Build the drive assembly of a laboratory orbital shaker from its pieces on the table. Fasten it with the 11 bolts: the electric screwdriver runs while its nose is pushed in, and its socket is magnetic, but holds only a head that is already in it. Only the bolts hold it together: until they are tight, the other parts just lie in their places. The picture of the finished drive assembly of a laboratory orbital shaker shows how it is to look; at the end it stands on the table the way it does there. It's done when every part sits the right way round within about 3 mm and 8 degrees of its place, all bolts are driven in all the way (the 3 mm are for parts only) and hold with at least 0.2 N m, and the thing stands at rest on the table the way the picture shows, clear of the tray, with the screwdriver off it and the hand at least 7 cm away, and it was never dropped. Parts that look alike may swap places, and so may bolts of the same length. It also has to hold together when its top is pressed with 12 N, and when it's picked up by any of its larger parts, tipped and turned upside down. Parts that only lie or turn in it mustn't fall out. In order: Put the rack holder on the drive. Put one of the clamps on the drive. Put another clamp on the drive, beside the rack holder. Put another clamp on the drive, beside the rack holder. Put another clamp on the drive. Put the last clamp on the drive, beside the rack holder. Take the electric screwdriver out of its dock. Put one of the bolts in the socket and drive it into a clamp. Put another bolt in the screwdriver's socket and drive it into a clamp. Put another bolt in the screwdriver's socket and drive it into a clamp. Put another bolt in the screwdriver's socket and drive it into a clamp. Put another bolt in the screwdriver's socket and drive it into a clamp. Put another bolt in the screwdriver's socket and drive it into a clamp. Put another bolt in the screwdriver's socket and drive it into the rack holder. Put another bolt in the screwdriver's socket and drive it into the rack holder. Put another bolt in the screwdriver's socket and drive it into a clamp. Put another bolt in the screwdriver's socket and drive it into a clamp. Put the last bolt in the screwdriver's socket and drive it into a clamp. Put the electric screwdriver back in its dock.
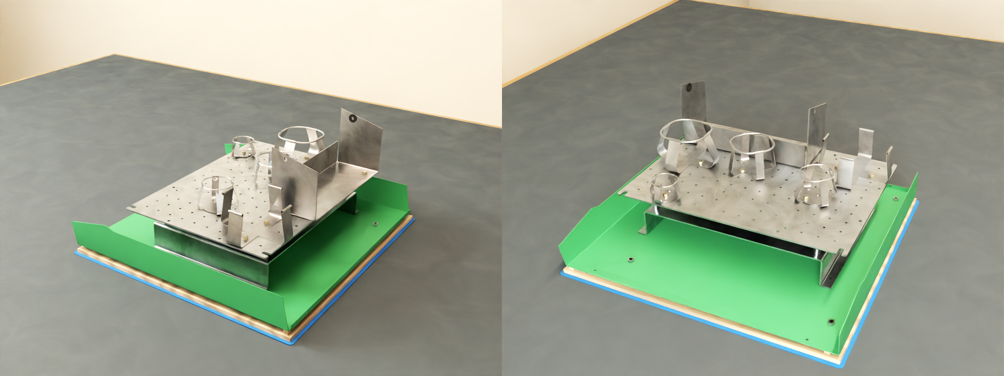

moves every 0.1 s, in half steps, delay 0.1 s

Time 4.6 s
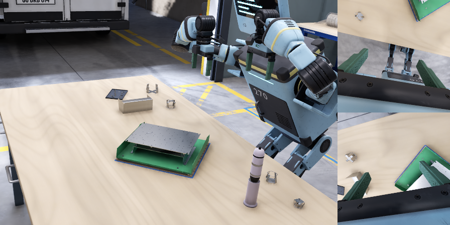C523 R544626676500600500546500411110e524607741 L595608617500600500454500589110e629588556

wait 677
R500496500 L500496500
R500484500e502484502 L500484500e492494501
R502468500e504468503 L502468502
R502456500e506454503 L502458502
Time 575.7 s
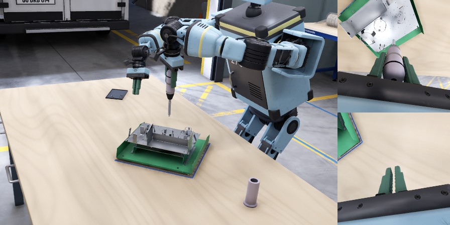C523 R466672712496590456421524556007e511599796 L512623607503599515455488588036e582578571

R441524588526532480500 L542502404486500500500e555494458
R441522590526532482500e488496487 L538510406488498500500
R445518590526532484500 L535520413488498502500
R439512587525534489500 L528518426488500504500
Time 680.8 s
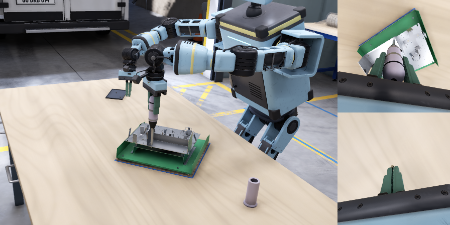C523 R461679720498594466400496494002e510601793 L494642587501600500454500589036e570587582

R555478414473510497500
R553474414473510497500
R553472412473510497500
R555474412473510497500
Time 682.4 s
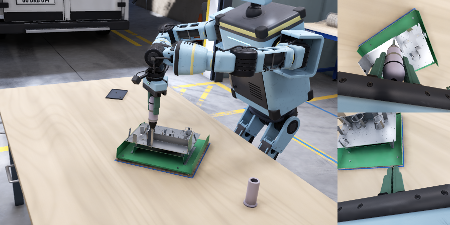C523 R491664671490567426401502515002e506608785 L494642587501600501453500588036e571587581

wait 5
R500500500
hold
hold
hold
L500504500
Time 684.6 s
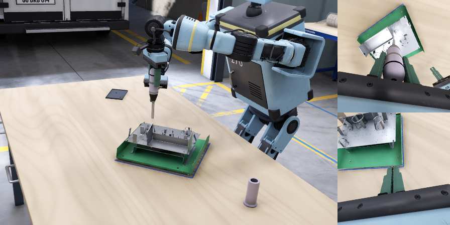C523 R491664671490567426401502515002e506607785 L493617600502600508454494589036e568575588

L488496594516502498500
L490504594516502498500e480506529
L492506592516500498500
L492508592516500498500
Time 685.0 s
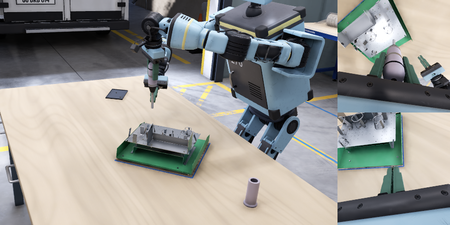C523 R491665671490567426401502515002e506608785 L491617620504598520455484588036e563576594

L490510594516502498500
L490512594516502498500
L492514592518502498500e482516533
Re498496500 L493512584516502500500
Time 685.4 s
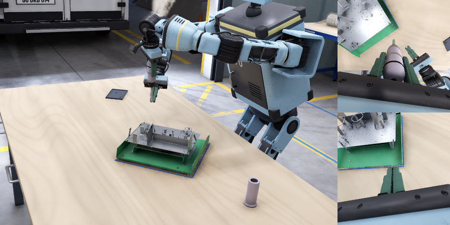C523 R491664671490567426401502515002e506608785 L489620641506595531456474586036e559580601

L493510570512500500500
L495508551508500501500
R502504502500500500500 L499520534506500499500
L498516518504500499500
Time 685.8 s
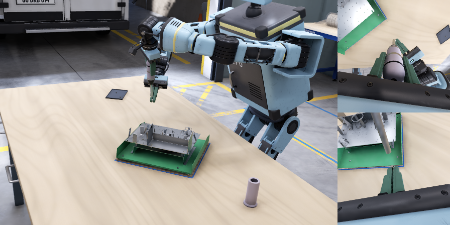C523 R491664671490566426401501515002e506607785 L488623653506592538456469584036e557583606

R500500500 L499514510
hold
hold
hold
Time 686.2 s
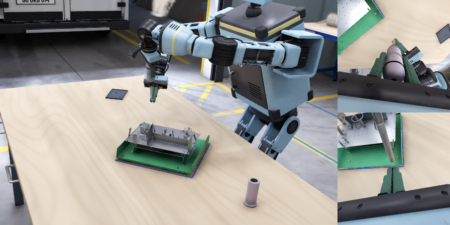C523 R491664671490566426401501515002e506607785 L488625654506592538456468584036e556584607

hold
L500498500
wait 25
L502500502
L503502504
L505504505
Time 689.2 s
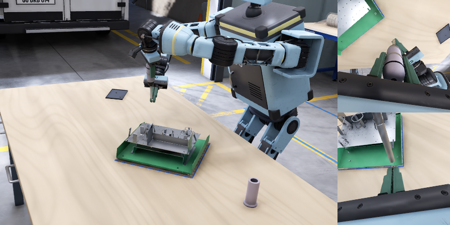C523 R491664671490566426401501515002e506607785 L488626655506592538456468584036e556585607

R500498500 L505506505
L503506504
hold
L503502504
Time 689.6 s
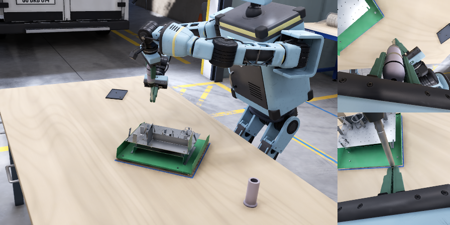C523 R491664671490566426401501515002e506607785 L489627655506592538456468584036e557585606

L503502504
L502502502
L500502502
hold
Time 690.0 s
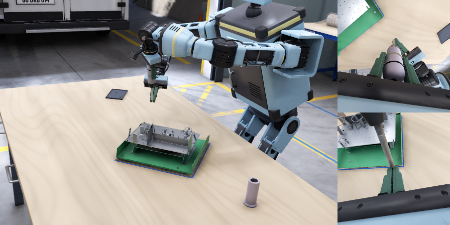C523 R491664671490567426401501515002e506607785 L489628656506592538456468584036e557586606

hold
L500500500
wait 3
L500502502
L503506504
L503508504
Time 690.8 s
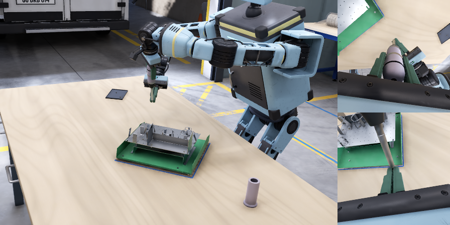C523 R491665671490567426401501515002e506607785 L489628656506592538456468584036e557586606

L501508504
L501506504
L501506504
hold
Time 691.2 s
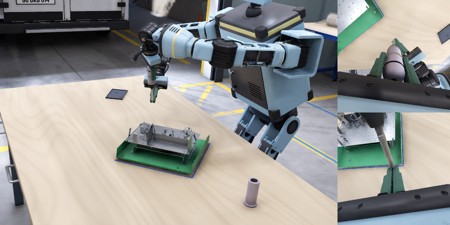C523 R491665671490567427401501515002e506607785 L489629656506592538456468584036e557587606

hold
L500500502
L500498502
L500496500
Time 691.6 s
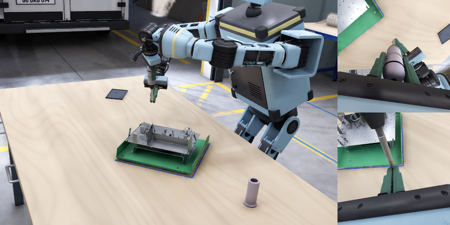C523 R491665671490567426401501515002e506607785 L489629656506592538456469584036e557586606

L500496500
L500496500
L500498500
hold
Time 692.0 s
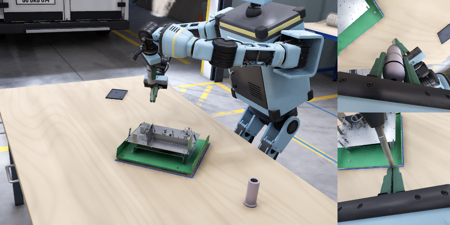C523 R491664671490567426401501515002e506607785 L489628656506592538456468584036e557586606

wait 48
R500500500500500500514
R500500500500500500510
hold
hold
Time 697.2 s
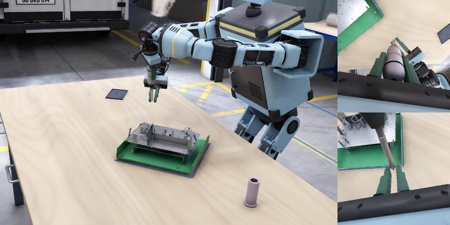C523 R491664671490566426401501515012e506607785 L489629656506592538456468584036e557586606

hold
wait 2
R503498504 L499492496
R505492509500500500497 L499484494
R505484520500500500506 L500480486498500500500
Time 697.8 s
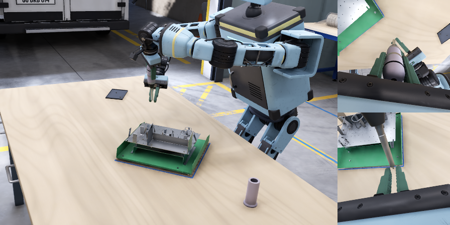C523 R492664672490567426401501515009e506607786 L489627655506592538456468584036e557586606

R502480530502500500500 L501480476496500501500
R491488538506498499500 L503488459492500501500
R477500543510498501500 L505498443486498500500
R465514559514498500500 L510508422480498501500e514482470
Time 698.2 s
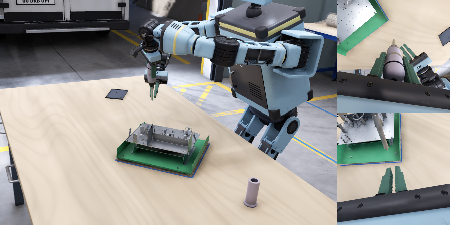C523 R490661680490570429401501514008e509603792 L489625647506595532456474586036e558583603

R457522574520496499500 L514512405474498501500
R453524585522496499500 L512510395472498502500
R452526591524496499500 L510514396474498499500
R450522593524496499500 L507508414478498499500
